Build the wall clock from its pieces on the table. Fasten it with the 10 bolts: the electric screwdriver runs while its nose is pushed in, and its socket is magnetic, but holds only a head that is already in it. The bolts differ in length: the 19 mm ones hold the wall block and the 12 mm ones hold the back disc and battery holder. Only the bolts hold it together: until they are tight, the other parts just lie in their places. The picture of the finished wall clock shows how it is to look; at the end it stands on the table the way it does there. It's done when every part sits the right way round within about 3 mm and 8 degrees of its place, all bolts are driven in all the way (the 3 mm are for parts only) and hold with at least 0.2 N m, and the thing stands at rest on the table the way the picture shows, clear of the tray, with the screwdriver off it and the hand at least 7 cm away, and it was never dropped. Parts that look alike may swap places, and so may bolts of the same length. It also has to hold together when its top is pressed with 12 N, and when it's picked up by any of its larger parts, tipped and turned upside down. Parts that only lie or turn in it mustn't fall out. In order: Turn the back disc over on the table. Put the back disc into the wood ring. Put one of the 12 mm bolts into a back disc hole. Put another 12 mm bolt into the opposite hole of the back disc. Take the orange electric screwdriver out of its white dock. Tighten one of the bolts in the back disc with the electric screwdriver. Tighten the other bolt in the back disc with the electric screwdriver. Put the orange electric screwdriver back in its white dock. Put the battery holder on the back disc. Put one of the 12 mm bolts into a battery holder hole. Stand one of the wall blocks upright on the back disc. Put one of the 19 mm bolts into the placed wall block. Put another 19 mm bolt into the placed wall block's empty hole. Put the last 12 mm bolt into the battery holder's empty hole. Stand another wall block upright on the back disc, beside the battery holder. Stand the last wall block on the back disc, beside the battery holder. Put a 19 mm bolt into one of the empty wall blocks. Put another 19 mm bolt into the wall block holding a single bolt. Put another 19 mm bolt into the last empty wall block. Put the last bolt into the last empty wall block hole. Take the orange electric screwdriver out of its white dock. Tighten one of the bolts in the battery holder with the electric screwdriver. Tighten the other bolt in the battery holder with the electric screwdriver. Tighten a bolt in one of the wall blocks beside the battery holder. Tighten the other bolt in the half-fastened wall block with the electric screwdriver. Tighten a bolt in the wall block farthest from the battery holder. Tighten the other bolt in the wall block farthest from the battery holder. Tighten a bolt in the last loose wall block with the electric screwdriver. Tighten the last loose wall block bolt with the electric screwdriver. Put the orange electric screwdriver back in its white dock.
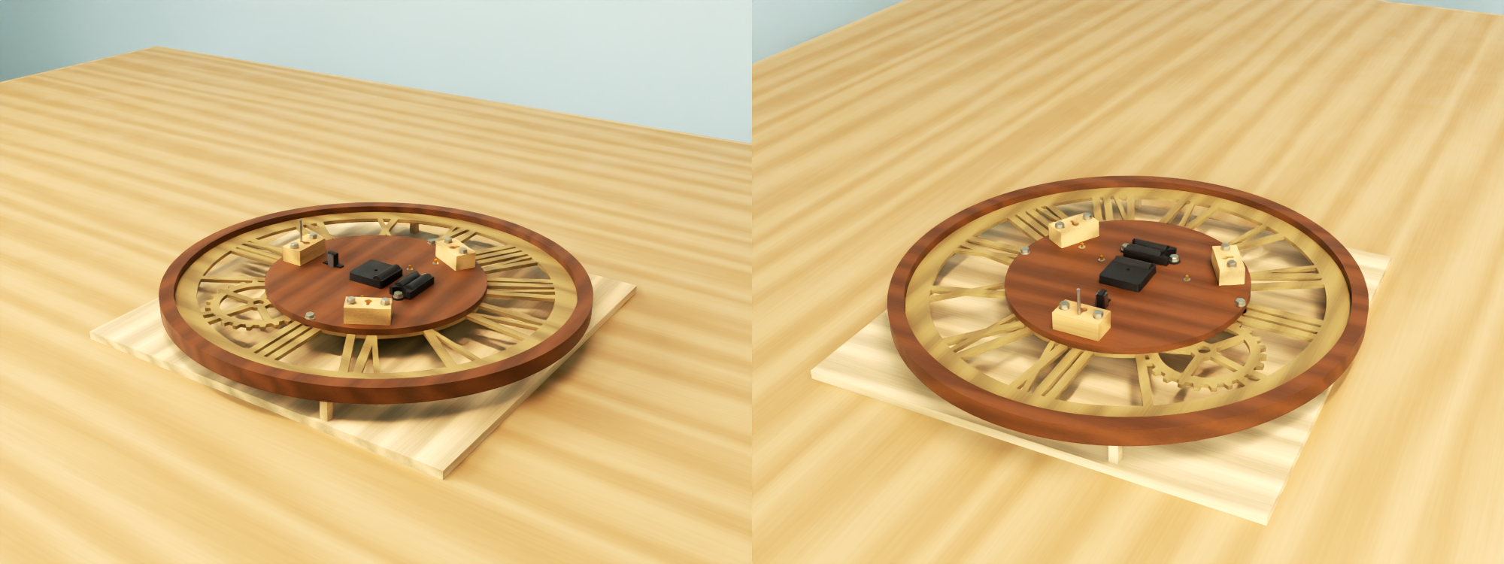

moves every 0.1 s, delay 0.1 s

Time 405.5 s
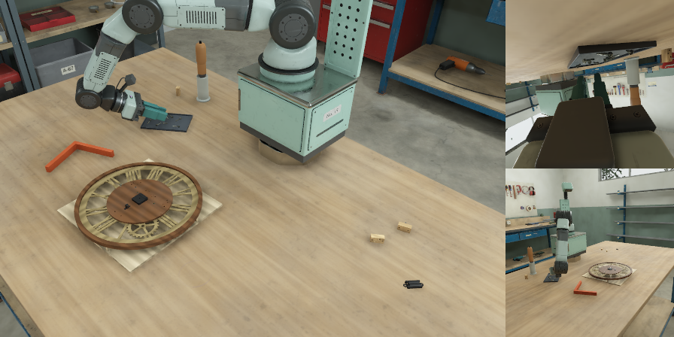C538 R437688558586545524473500596018e437597537

R499501500500501500500
R500500500
hold
hold
hold
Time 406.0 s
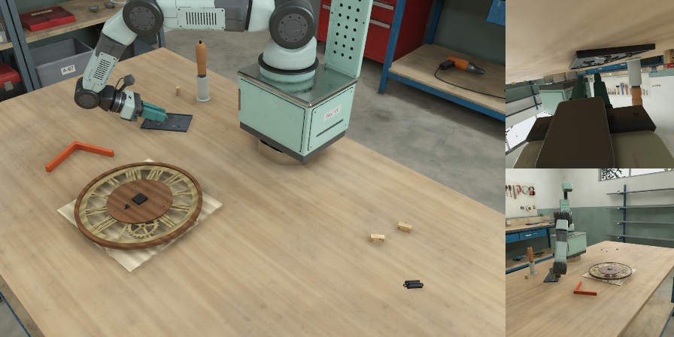C538 R437688558586545522475500597018e437598538

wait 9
R500501501500500500503
R500503501
R500506502
R500509503500500500496
R500511503
R500509502
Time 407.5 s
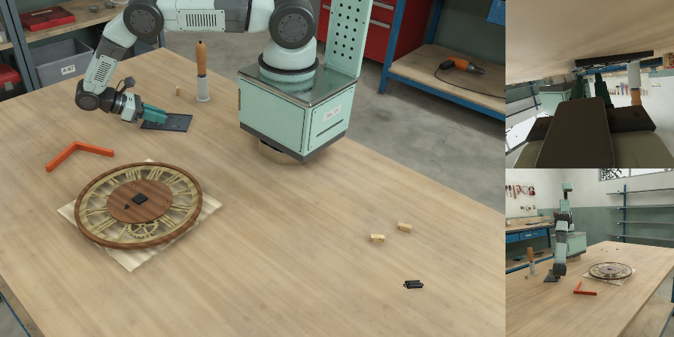C538 R437691559586545522475500597021e437601538

R500507501
R500504501
R500502500
hold
hold
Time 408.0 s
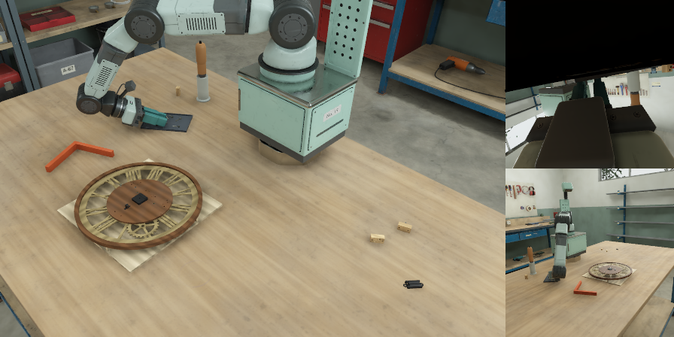C538 R436694560586545522475500597017e437604539

hold
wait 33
R501502500500500501483
hold
hold
hold
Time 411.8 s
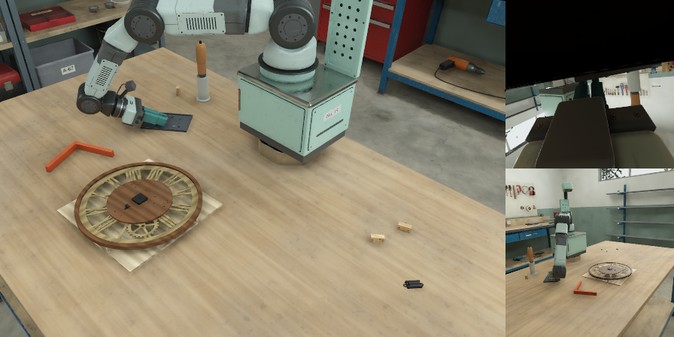C538 R437694560586545522475500597007e437604538

hold
R500501500
R500499500
R501495498
R501490494499501502500
R502486485499504505500
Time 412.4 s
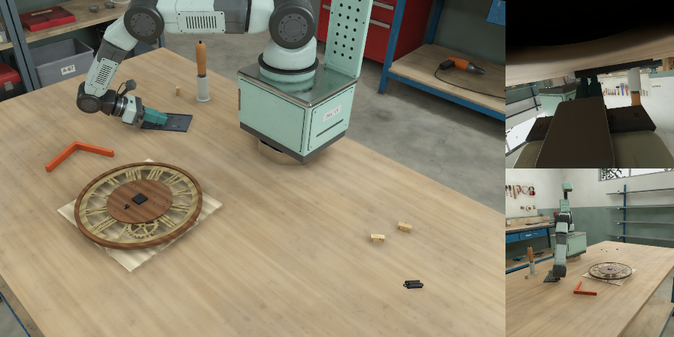C538 R437692559586546522475500597006e437602538

R503483476499507508500
R504485468498509510500
R505488461498511512500
R505491458499511514500e509459496
R504492458499512514500
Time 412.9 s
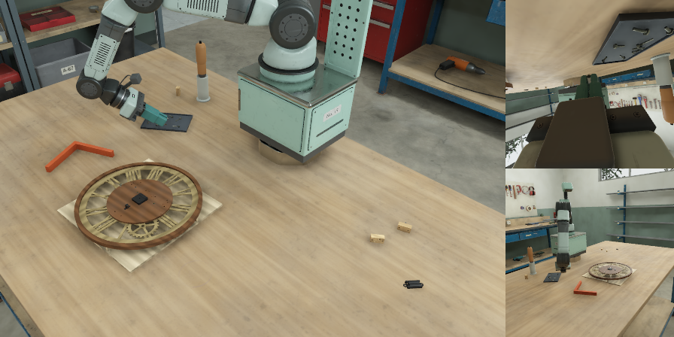C538 R439685543578562508490499600006e439584535

R504494458499512514500
R504495457500511514500
R504495458501511514500
R504496459502512514500
R503496460502512514500
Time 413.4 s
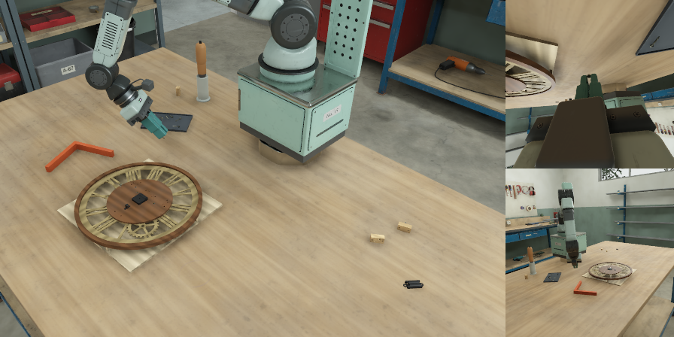C538 R442682520559580493512500599006e445564530

R502496460502512514500
R503497459503511514500
R503498460504511513500
R503497460505512513500
R504497461505512513500
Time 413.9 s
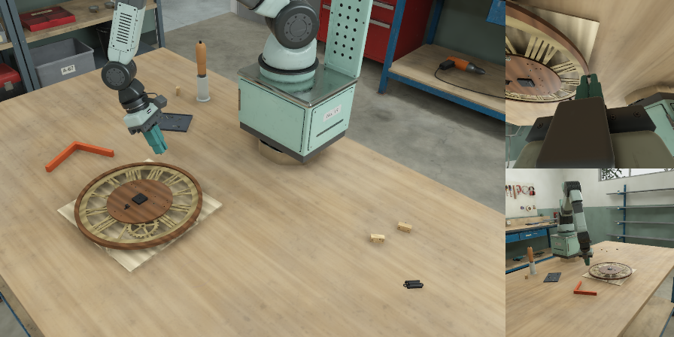C538 R444680498534593488534500594006e454552519

R505497461506511513500
R504497463507511512500
R504498462507511512500
R504498463507511512500
R504499463508511511500
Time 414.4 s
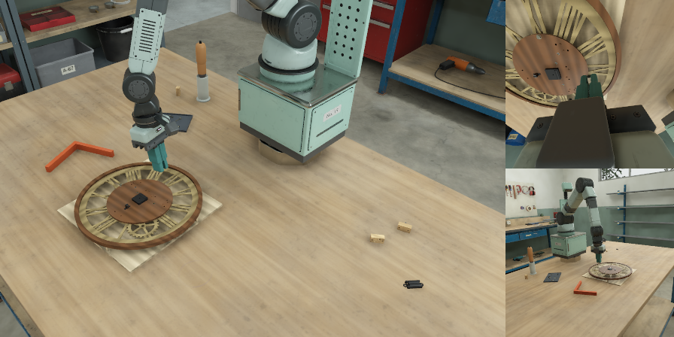C538 R447679477509599495553500585006e468545497

R505499461509512511500
R506500462510512511500
R505501463510511511500
R504505464510510510500
R504509467509510509500
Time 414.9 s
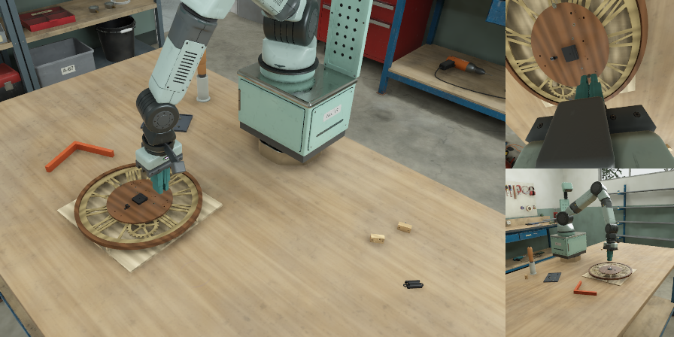C538 R450679457489599511571499571006e495551468

R503512475507508507500
R503514484505505504500
R502511492502502502500
R501506498
R500502500
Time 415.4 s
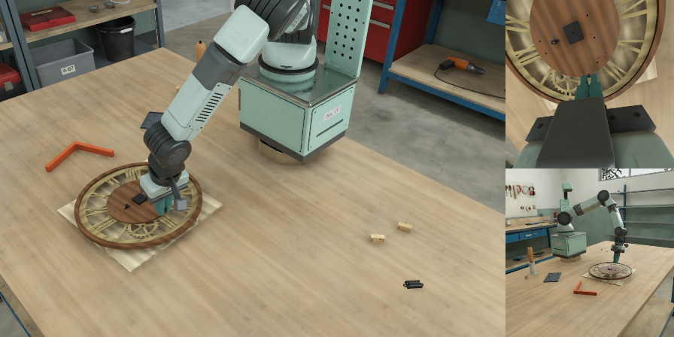C538 R452685447482596522578500563006e511566454

R500501500
hold
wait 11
R500501500
R500503501
R500505501
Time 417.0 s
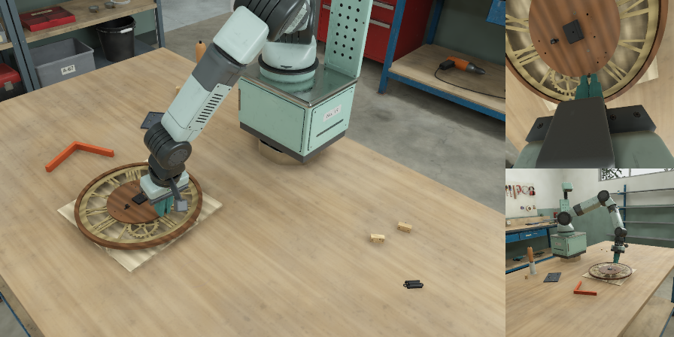C538 R452685447482596522577500563006e510566454

R500506501
R500506500
R500504500
R500503500
hold
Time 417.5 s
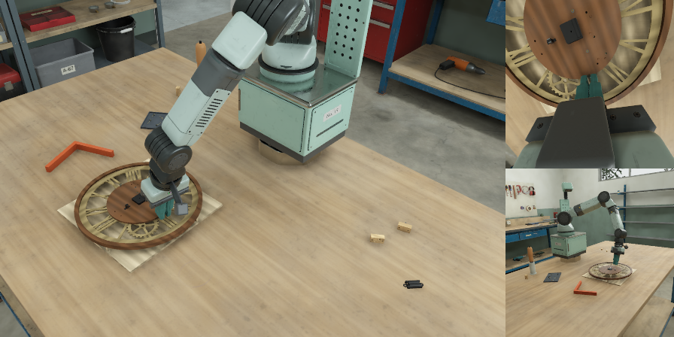C538 R452688447482596522578500563006e510568454

R500502499
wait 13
R501501500
R501500500
R501499499
hold
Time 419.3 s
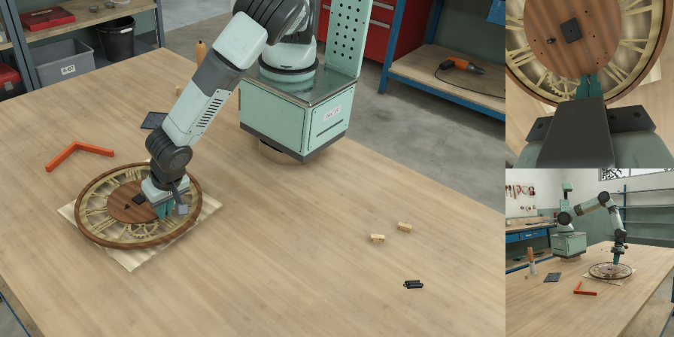C538 R452688447482596522577500563006e510568454

R500500499501500500500
R499501499
R500502500
R500502501
hold
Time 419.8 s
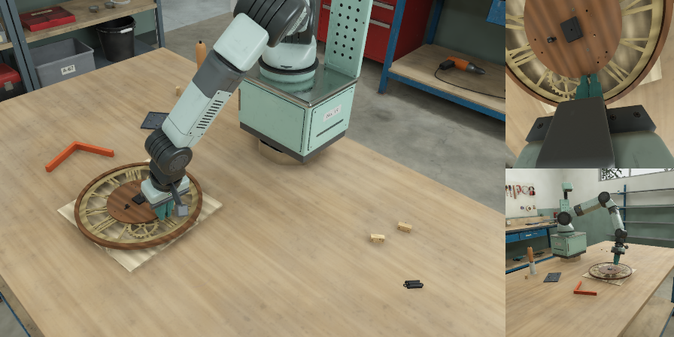C538 R452688447482596523577500563006e510568453

hold
hold
hold
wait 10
R501501501
hold
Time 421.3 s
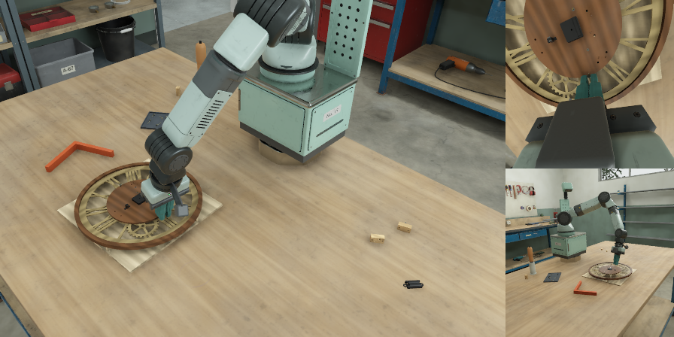C538 R452688447482596523577500563006e510568453

R500500501
hold
R500501501
R500502500
hold
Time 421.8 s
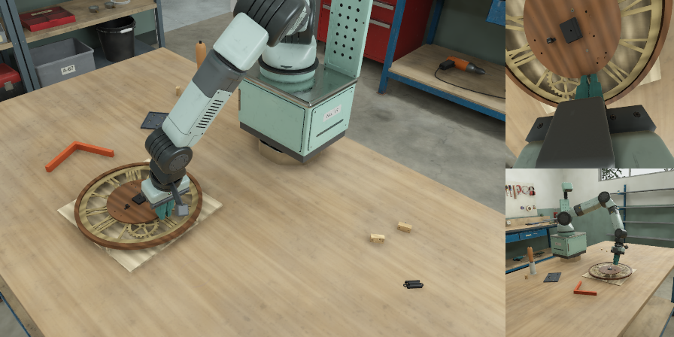C538 R452688447482596523577500563006e510568453

R499502500
hold
hold
hold
hold
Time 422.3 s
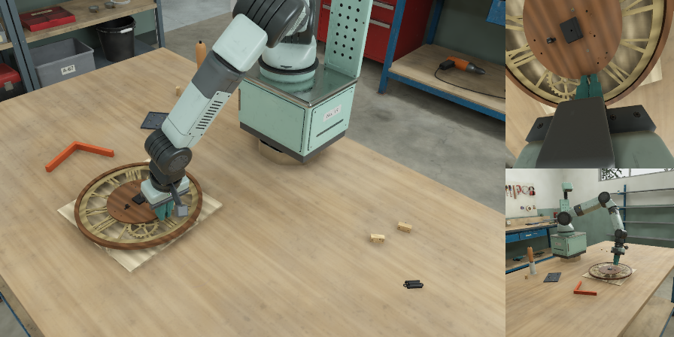C538 R452688447482596523577499563006e510569453

hold
hold
hold
hold
hold
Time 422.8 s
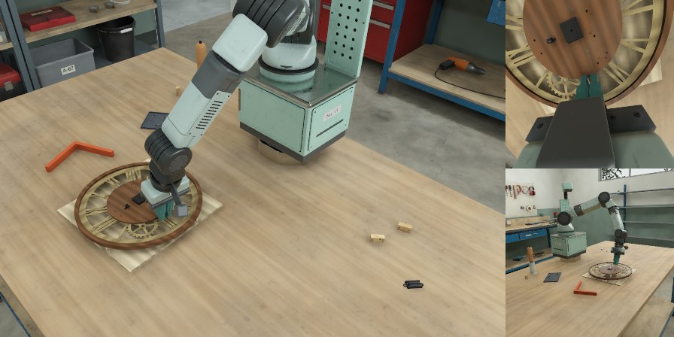C538 R452688447482596523577499563006e510569453

hold
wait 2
R500501500
hold
R500501499
R499501498
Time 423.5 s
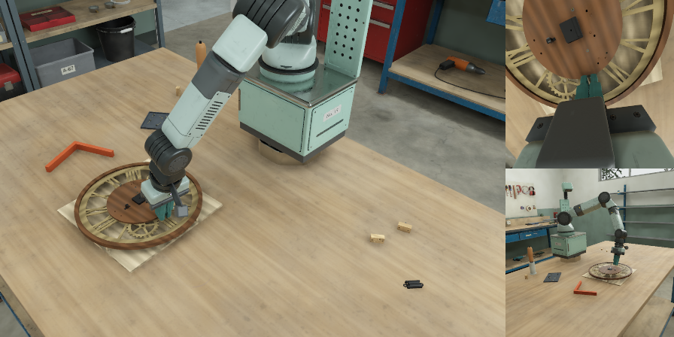C538 R452689447482596523577499563006e510569453

hold
R499501500
R500502500
R500502500
hold
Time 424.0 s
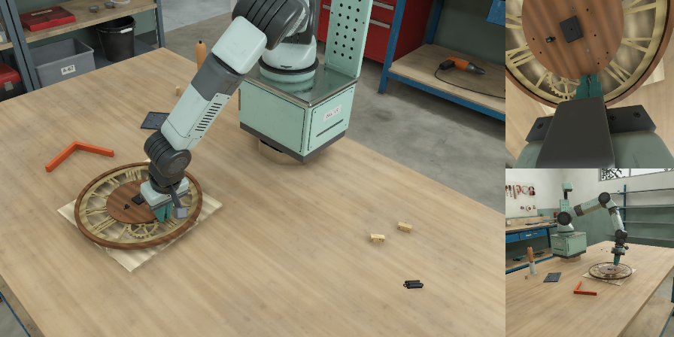C538 R452689447482596523577499563006e510570453

hold
hold
hold
hold
hold
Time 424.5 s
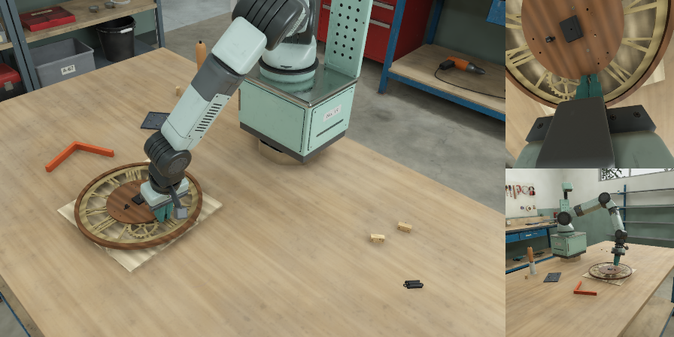C538 R452690447482596523577499563006e510570453

hold
hold
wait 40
R500500500500500500514
R500500500500500500504
hold
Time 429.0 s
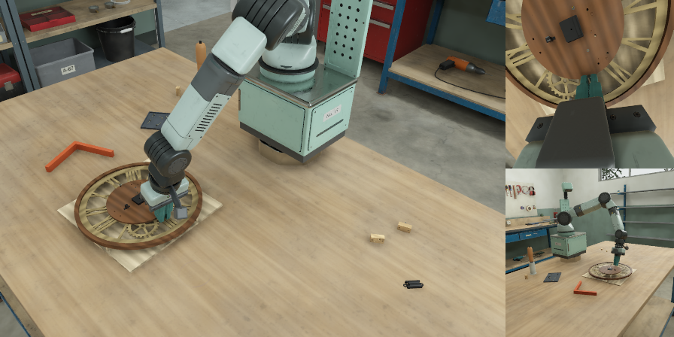C538 R452690447482596523577499563006e510570453

hold
hold
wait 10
R500499500
R500498500
R499494502
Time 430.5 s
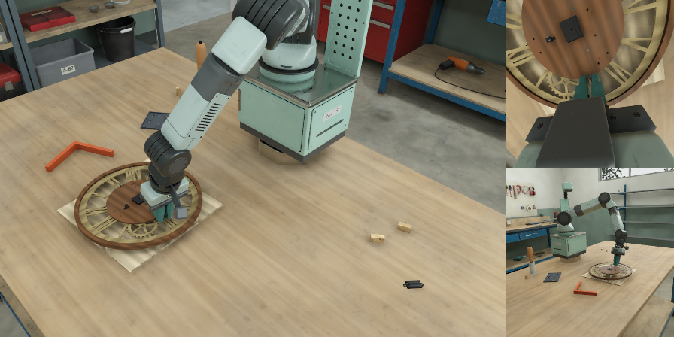C538 R452689447482596523577500563010e510570453

R498489505
R493484512
R487481519499499499500
R482480528498499499500
R480480533498499499540
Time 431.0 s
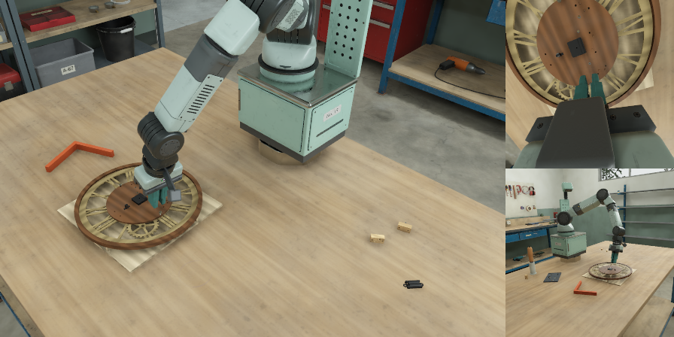C538 R447682453483596521577500564010e507563456

R480481539498500498540
R482483541498500498540
R484483542499499499540
R485484542499499499531
R487484543498499498500
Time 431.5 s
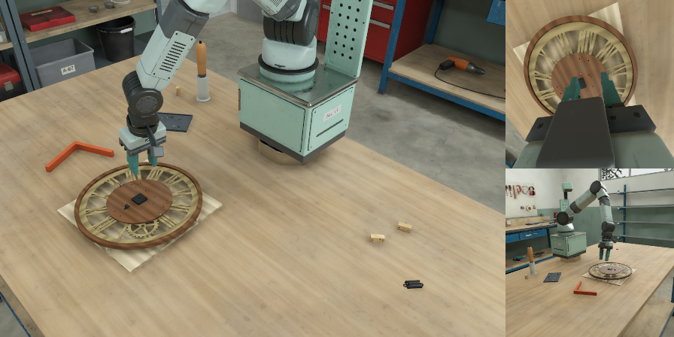C538 R437672475485597518576500565048e495550469

R491484543498499498500
R493485543498499498500
R493485544
R494485544498499499500
R495485545498499498500
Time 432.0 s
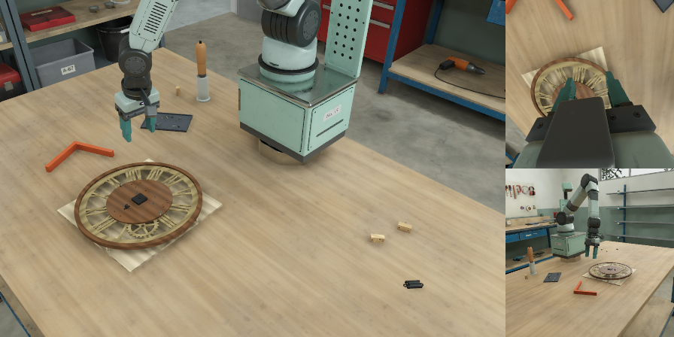C538 R431663498487598514575500566058e485539487

R498485545498499498500
R501486543498500498500
R503487543499500498500
R505488545499499498500
R507488545498499499500
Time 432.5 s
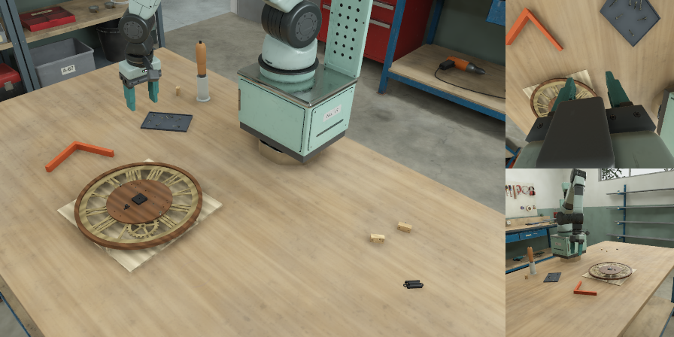C538 R431656523491599510574500567058e480530507

R509488544498499499500
R512489543499499498500
R514489544499500498500
R515490544498500498500
R516491545498499498500
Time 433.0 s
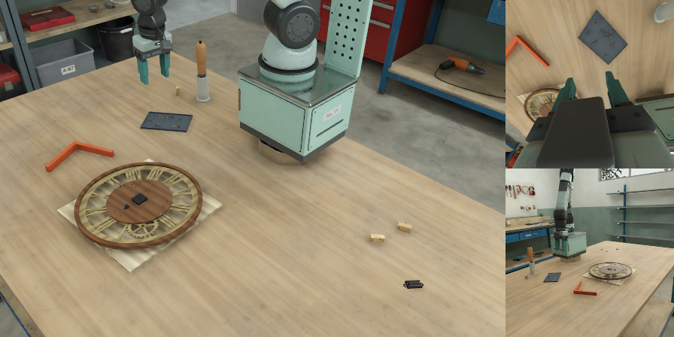C538 R436649547494600507573500568058e483524526

R516491545
R518491545499499499500
R519492543498499498500
R519493542
R520493541499500498500
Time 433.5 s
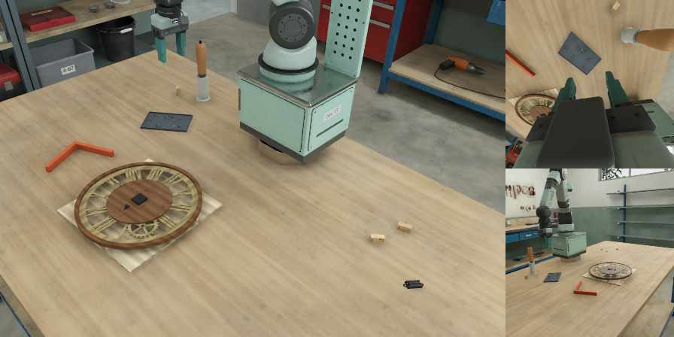C538 R445645572496600503572500570058e487521541

R522493542499500498500
R524494541499499498500
R525497540499499499500
R523500536499500499500
R520502531499500499500
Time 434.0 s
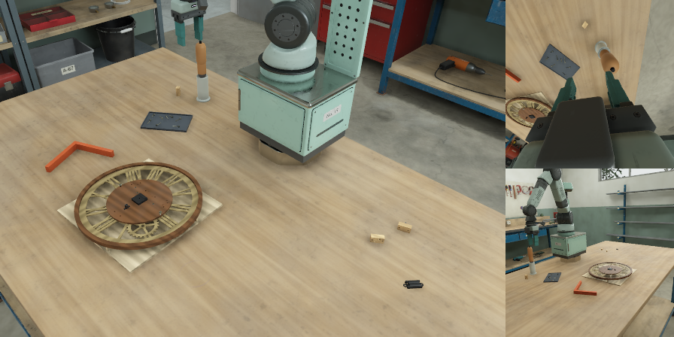C538 R456642592498600501571500571058e491520552

R513503520
R507502511500500499500
R503501504
R501500501
hold
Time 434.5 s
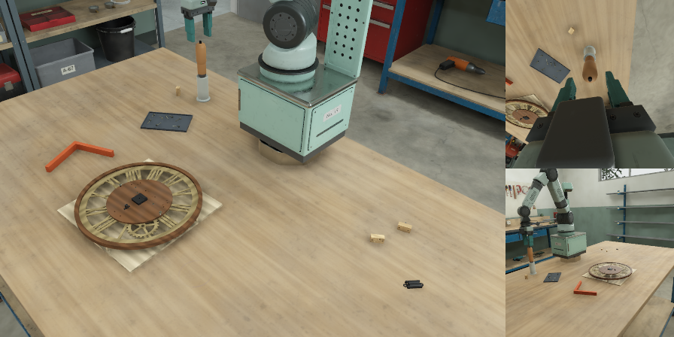C538 R462643603500600500571500571058e490522558

R500500500
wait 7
R500501500
R500505500
R501512499
R501523499
R501530499
R501532499
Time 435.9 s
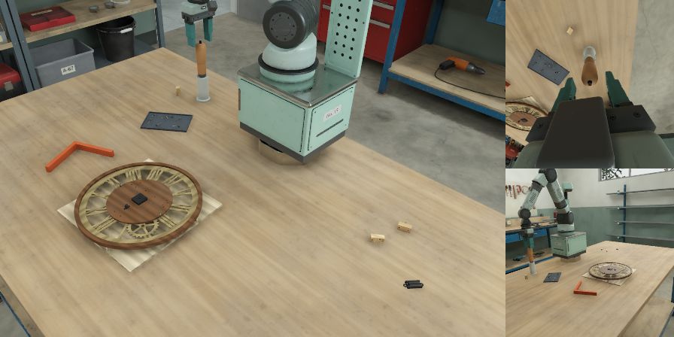C538 R463648602500600500571500571058e487524560

R501530499
R501525499
R500519499
R500513499
R500509500
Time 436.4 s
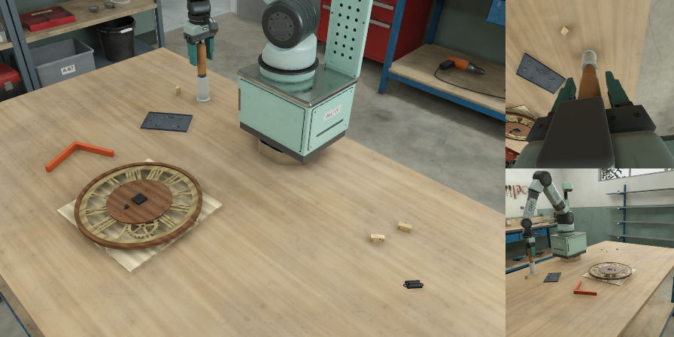C538 R463663602500600500571500571058e480532569

R500505500
R500502500
hold
R500501500500500500460
R500501500500500500460
R500501500500500500460
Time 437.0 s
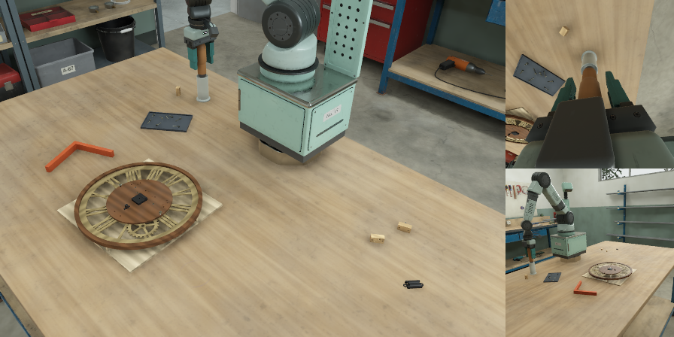C538 R463666602500600500571500571058e479533571

R500501500500500500460
R500501500500500500465
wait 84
R500500500
R500498500
R501492500
R501485500
